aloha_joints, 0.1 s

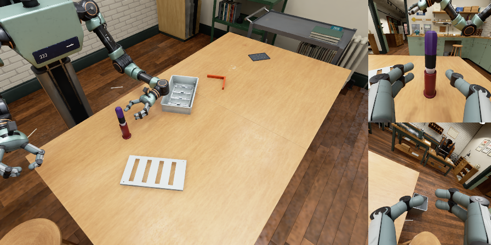R joints 27 29 105 15 -64 74, 701 -400 345, 92 -14 -36, 6 -87 49, 20, tips 0 -19 129, 12 18 131, -12 18 131. L joints 22 9 65 92 -93 -5, 533 78 130, 1 -100 -9, -100 -1 -4, 63, tips 0 41 146, 12 -39 147, -12 -40 147. Torso joints 691. Base. Camera 1254 -345 877, -45 52 -72, 76 65 -1
[0.382, 0.151, 1.141, 1.609, -1.620, -0.088, 0.50, 0.000, 0.041, 0.146, 0.012, -0.039, 0.147, -0.012, -0.040, 0.147, 0.479, 0.506, 1.836, 0.266, -1.111, 1.291, 0.15, 0.000, -0.019, 0.129, 0.012, 0.018, 0.131, -0.012, 0.018, 0.131, 0.691, 0.000, 0.000, 0.000]

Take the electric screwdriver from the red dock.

[0.379, 0.150, 1.126, 1.642, -1.625, -0.066, 0.51, 0.000, 0.041, 0.146, 0.012, -0.040, 0.147, -0.012, -0.040, 0.147, 0.479, 0.505, 1.836, 0.266, -1.111, 1.291, 0.15, 0.000, -0.018, 0.129, 0.012, 0.017, 0.131, -0.012, 0.017, 0.131, 0.691, 0.000, 0.000, 0.000]
